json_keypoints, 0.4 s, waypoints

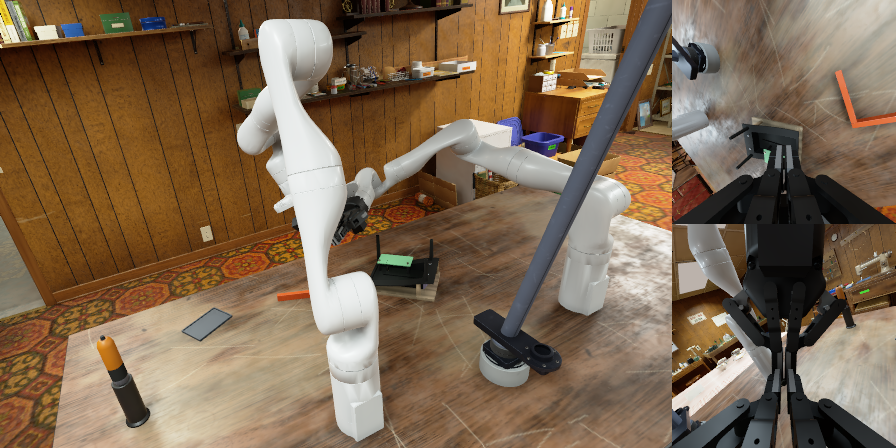R 418 163 212, -69 72 -6, 66 59 -45, 6. L 396 196 223, -26 -39 -88, 66 59 -46, 1. Camera -446 567 708, 82 -37 -44, -45 -89 -9
{"right": {"points": [500.6, 76.0, 219.9, 409.4, 155.0, 218.1, 426.5, 170.4, 206.5]}, "left": {"points": [426.9, 242.6, 328.8, 402.9, 202.0, 218.0, 388.7, 189.2, 227.8]}}

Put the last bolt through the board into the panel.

{"right": {"points": [519.1, 43.4, 242.6, 432.9, 125.4, 224.4, 447.3, 136.1, 215.3]}, "left": {"points": [418.9, 279.1, 353.9, 401.8, 245.2, 238.6, 376.4, 224.2, 254.4]}}
